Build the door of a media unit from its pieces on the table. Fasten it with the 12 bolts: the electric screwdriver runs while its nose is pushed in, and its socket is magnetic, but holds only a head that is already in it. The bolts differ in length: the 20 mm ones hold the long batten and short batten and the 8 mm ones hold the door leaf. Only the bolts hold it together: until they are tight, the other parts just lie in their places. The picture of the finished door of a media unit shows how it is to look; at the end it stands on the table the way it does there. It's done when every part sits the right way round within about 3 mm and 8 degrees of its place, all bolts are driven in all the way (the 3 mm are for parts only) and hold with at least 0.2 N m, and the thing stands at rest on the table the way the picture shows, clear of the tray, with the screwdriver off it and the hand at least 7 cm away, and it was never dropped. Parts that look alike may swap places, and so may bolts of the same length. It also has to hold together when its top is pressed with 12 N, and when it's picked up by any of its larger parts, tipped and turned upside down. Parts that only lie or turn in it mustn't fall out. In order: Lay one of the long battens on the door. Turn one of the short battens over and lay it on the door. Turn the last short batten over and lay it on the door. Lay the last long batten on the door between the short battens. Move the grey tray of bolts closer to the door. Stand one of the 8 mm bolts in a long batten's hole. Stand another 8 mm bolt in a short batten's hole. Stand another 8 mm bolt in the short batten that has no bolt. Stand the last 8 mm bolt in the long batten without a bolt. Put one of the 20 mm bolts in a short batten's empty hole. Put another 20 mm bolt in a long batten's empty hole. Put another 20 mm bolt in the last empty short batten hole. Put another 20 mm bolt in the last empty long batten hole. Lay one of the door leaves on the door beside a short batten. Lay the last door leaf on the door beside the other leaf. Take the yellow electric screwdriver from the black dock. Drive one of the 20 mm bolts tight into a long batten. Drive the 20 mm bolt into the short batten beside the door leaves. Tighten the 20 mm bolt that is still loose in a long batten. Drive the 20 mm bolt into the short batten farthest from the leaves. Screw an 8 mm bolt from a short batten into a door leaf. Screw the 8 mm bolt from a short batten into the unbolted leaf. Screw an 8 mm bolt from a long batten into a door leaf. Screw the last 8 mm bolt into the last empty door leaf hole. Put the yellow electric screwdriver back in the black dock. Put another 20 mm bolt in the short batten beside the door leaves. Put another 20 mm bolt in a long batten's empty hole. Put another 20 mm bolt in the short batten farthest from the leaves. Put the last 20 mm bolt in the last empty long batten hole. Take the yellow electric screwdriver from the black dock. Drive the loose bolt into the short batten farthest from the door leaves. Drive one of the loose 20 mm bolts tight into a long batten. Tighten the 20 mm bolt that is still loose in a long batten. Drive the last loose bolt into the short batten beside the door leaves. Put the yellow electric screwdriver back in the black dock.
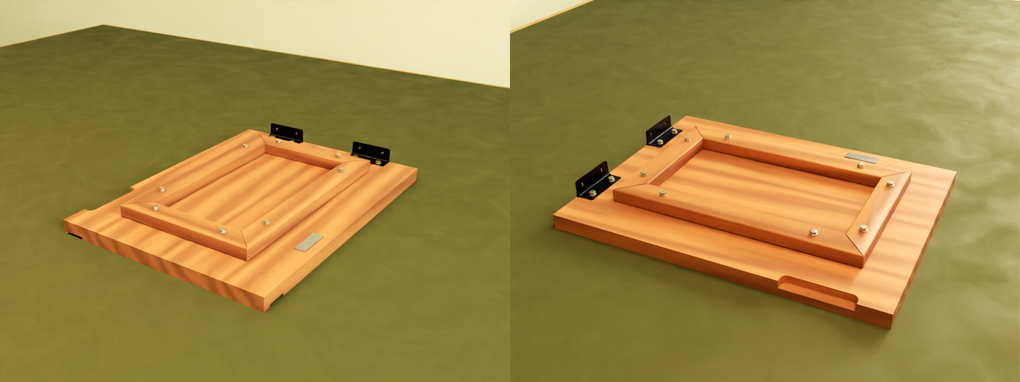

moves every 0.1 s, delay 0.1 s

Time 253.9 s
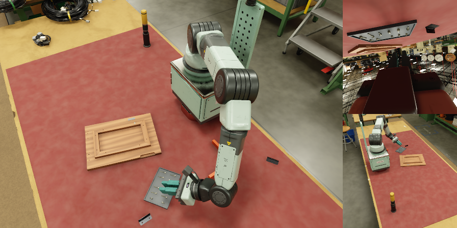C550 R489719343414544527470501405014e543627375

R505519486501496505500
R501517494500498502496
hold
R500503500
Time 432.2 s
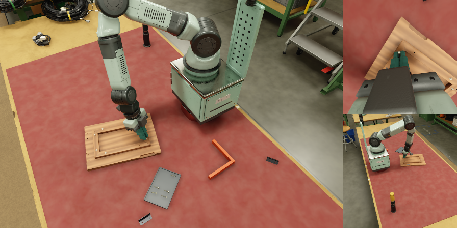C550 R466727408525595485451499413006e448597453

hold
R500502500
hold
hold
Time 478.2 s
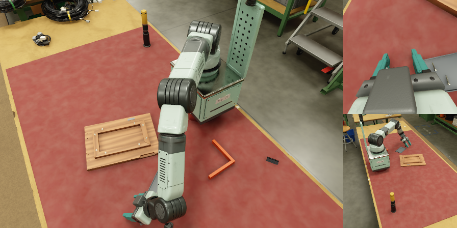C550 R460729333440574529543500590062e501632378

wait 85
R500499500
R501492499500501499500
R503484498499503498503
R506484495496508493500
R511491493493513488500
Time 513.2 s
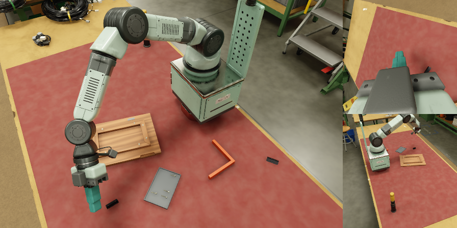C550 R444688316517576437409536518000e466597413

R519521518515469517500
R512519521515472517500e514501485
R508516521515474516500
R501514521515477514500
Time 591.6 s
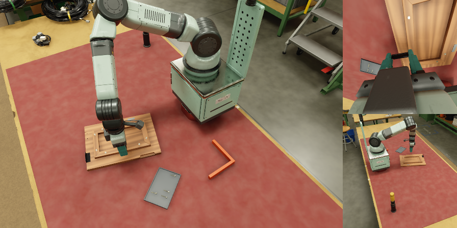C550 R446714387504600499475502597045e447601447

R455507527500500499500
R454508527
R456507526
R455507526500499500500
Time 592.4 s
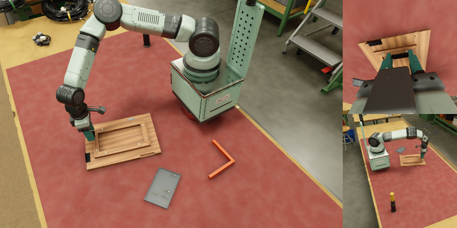C550 R406720410508600499474503597045e439618468

R477518512
R491522506
R497520503
R499513501
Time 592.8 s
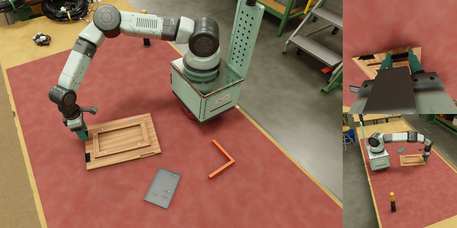C550 R400727413507600499474503597045e438624468

R499506500
hold
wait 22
R500500500499499500500
R499501501
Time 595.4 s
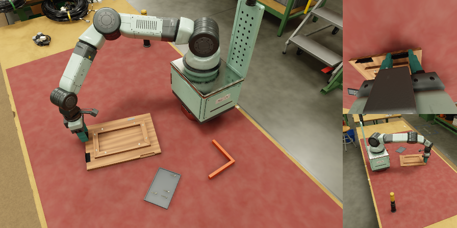C550 R400729413507600499474503597045e437626468

R498502501498499500500
R499502501
R500502501
R500502500
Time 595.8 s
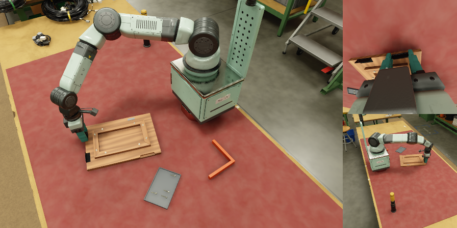C550 R399730414507600497473505596045e437627469

R500502500
hold
R500502501
R500502502
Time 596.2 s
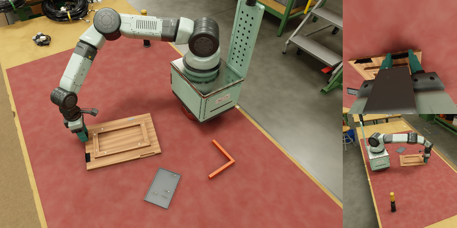C550 R399730414507600497473504596045e437627469

hold
R500502503
hold
R500502502501500500500
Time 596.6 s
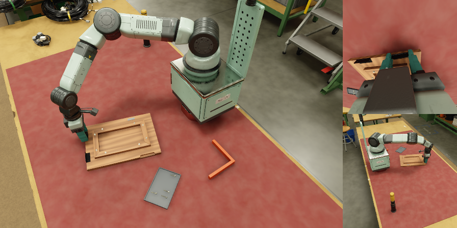C550 R399730414507600497473505596045e437627470

R500501501502500500500
R500502501503500500500
R500501501503500500500
R501501501
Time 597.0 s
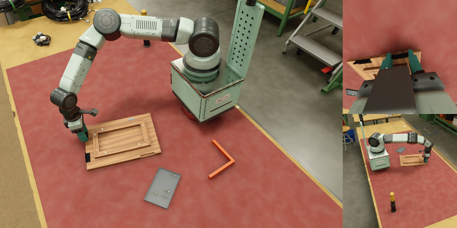C550 R399730414507600500473502596045e437627468

R501501501
R502502501
R502502501
R503502501
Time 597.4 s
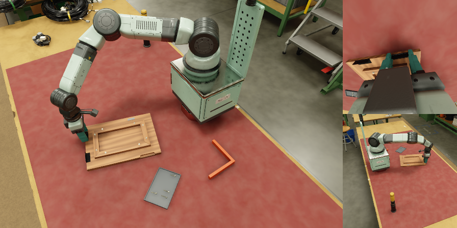C550 R400730414507600501473501596045e437627468

R503501501500500500500
hold
R502502501
R501502500
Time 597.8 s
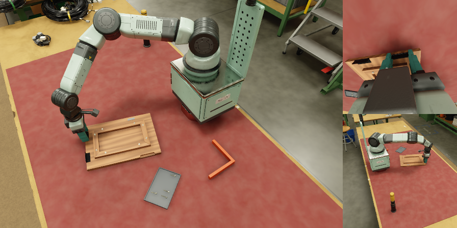C550 R400730414506600501473501596045e437626468

hold
hold
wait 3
Re499512509
hold
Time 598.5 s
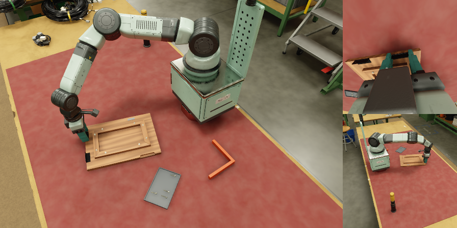C550 R400730414506600501473501596045e437628469

hold
hold
hold
hold
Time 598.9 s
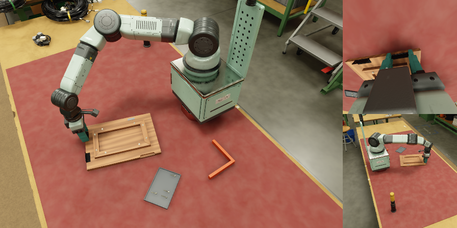C550 R400730414506600501473501596045e437629470

hold
hold
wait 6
R500502500500500500515
R500502500500500500512
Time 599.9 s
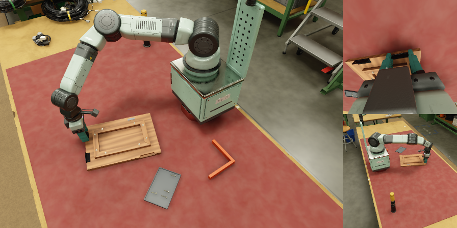C550 R400730414506600501473501596045e437629470

hold
hold
R500497500
R500492501
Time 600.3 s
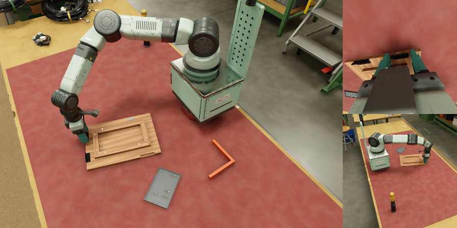C550 R400731414506600501473501596057e437629470

R501486500500500501500
R501483499500500503500
R501482498500500504505
R502483498499500504500
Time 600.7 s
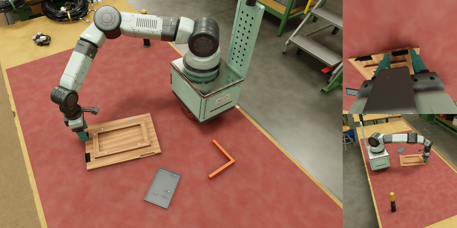C550 R400725414504600501473500596057e438623471

R502488498499500503500
hold
hold
R500500500
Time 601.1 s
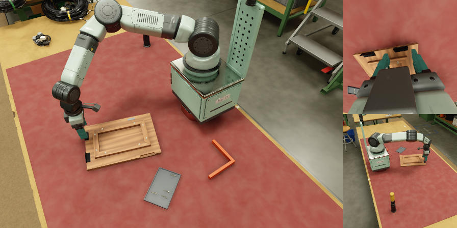C550 R401721414500600500473500596062e439620472

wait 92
R499500500500501501500
R496500501500502502500
R493500502500504503500
R490500504500506505500
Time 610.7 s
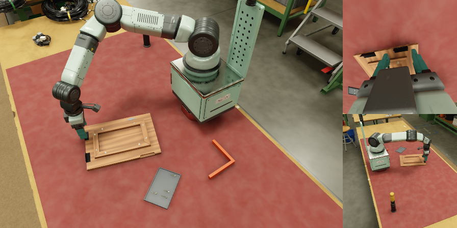C550 R400721414498600500475499597062e439620472

R487500505500508507500
R484500506499510509500
R482499507498512510500
R479498508497513511500e502494503
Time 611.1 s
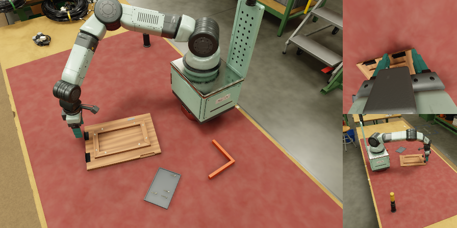C550 R394721416488599500487498599062e440617472

R478496507496514511500
R477496507494515512500
R478494506492515512500
R478492506491515512500
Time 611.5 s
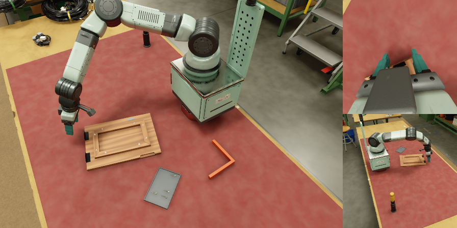C550 R385720419471596497508505600062e440614473

R480491505489515511500
R482490505487514510500e504487501
R485490505485514508500e505485501
R488489504484513506500e505486502
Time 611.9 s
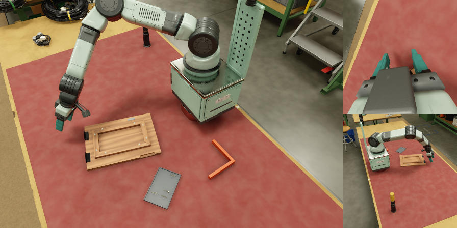C550 R377716421456589489526524594062e442609474

R490489506483512504500e506486504
R492488510483510502500e507485505
R494487517483510500500e508484508
R494484528484508498500e510482513
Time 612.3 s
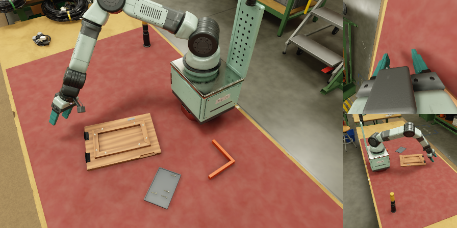C550 R373711424449583476538547580062e445602476

R494481545486506496500
R495477568490504494500e517477525
R498473591495502493500e521475528
R507471607501500491500e524476531
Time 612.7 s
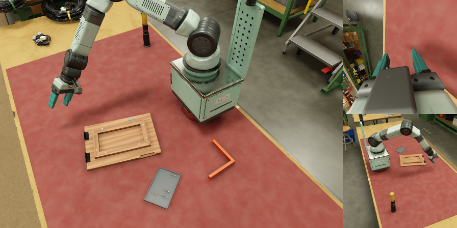C550 R371702446452581466547557567062e452593486

R517471617506500491500e526478533
R528470623509500489500e528479531
R539470621511501488500
R549469617512503486500e528482524
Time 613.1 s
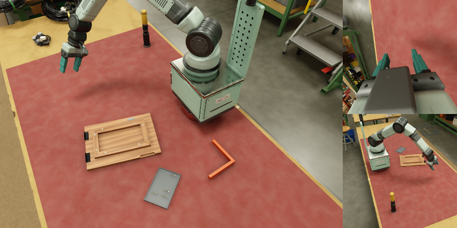C550 R377692488462588472554546571062e460586496

R555470604511504486500
R561469598510505485500e526486519
R561471581509506486500
R558473569508507486500e520490511
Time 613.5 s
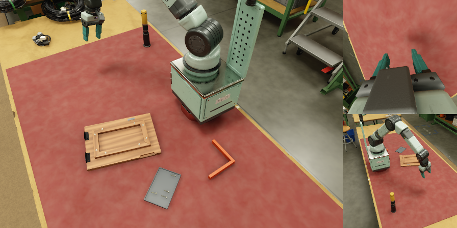C550 R403677538482598490566520572062e474578506

R551476553506506488500
R543479542505505490500
R531485528503504493500
R521490519502503495500
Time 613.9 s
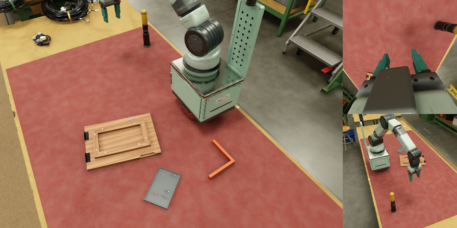C550 R422668558496600498574504568062e479575509

R510496508e505499503
R502499502
hold
hold
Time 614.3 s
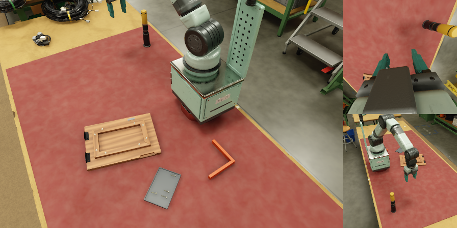C550 R428666563500600500576500566062e481575510

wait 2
R500500501
R508499508500499500500
R517498517500498500500
R527498527500496500500
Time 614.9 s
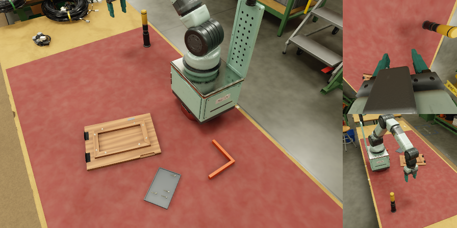C550 R430665565500600500575500566062e482575512

R534498534500495500500
R539501538500495500500
R540504539500495500500
R538509537500495500500
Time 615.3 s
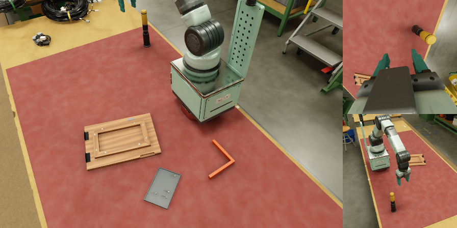C550 R442665577500600500571500571062e487576517

R535511535501496500500
R528511528501497500500
R519508519500498500500
R510504509
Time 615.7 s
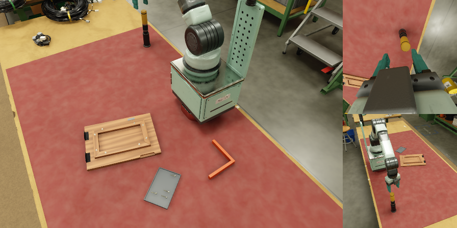C550 R456669591500600501566500575062e493579525

R504501504500499500500
hold
hold
hold
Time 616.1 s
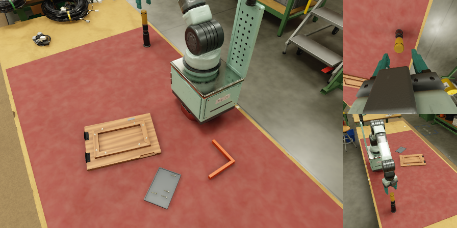C550 R459670594500600500565500576062e494581527

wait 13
R499502500500500500494
R498508502
R497514503
R497518503
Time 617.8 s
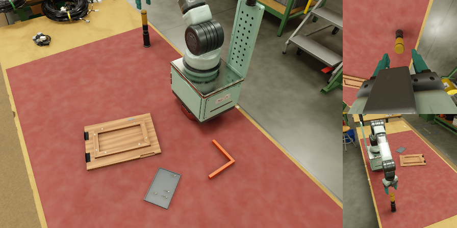C550 R458672594500600500565500576056e493582528

R498517501
R499517500
R500517500
R501518500
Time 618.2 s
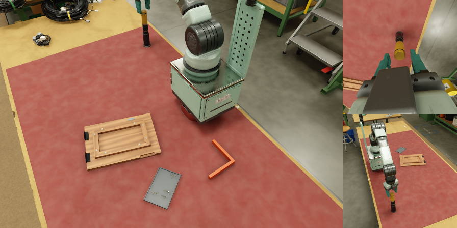C550 R457679595500600500565500576056e492586530

R501518500500500500494
R500521500
R500522500500500500492
R500520500
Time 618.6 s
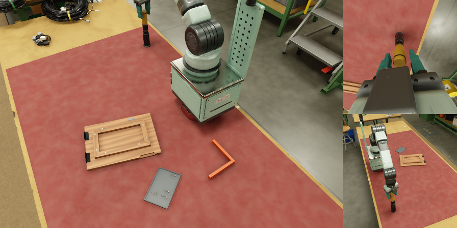C550 R457686595500600500565500576050e491588532

R500515500
R499513499
R499510499
hold
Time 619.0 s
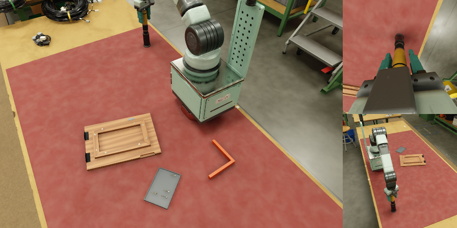C550 R457693595500600500565500576048e490592533

R500502500
hold
R500500500500500500460
R500500500500500500460
R500500500500500500460
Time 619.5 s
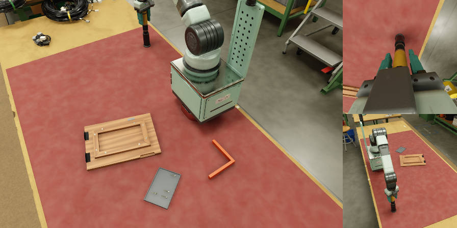C550 R457695595500600500565500576048e489592534

hold
R500500500500500500467
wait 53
R500491500
R501479501
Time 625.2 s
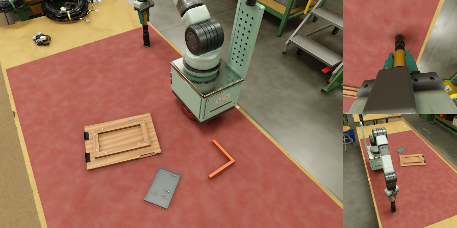C550 R457695595500600500565500576032e489592534

R500466501
R499462501e508484492
R499461500
R500461499
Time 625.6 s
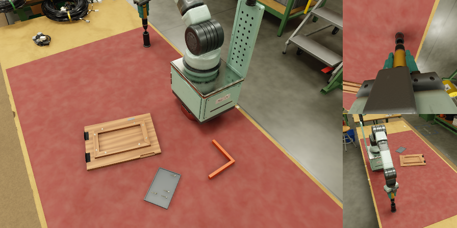C550 R457682595500600500565500576032e492585530

R497469486500496500500
R494482468500491500500
R489491453500488500500
R487495447500487500500
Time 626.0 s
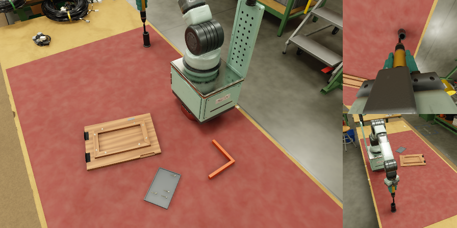C550 R456671586500600501559500581032e494576521

R486496445500486500500
R488495449500486500500
R487495449500486500500
R487496450500486500500
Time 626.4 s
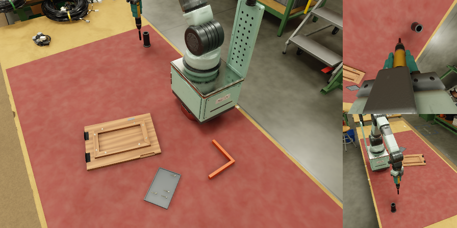C550 R450670564499600501542499591032e495566509

R487497449499486500500
R486498448499485500500
R486499448500486500500
R486499446500486500500
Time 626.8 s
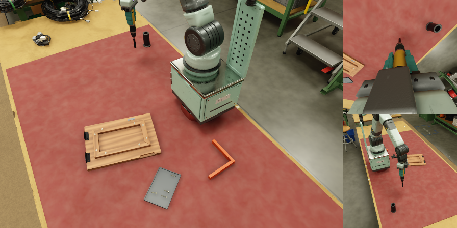C550 R445669542499600501522500598032e495561499

R487500447500486500500
R488501447500486500500
R488502447500486500500
R487502447499486499500
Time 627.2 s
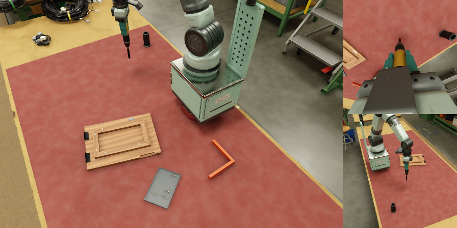C550 R439670520499600501501499600032e495558490

R486503447499486500500e495498488
R487504445500486500500
R488505449500486500500
R487505449500486500500
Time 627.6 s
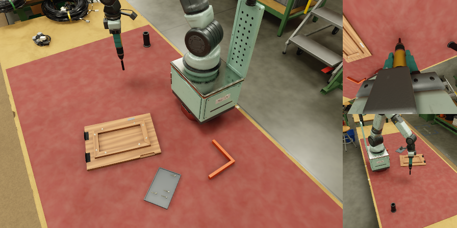C550 R434672497499600501481499598032e492557484

R488504449499486500500
R489503447499486500500
R488504448500486500500
R486506449500486500500
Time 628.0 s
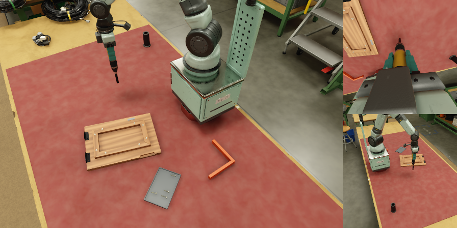C550 R429674476499600500461500592032e487559478

R485507448500486500500
R487506447499486500500
R489507448499486501500
R489509447500486501500
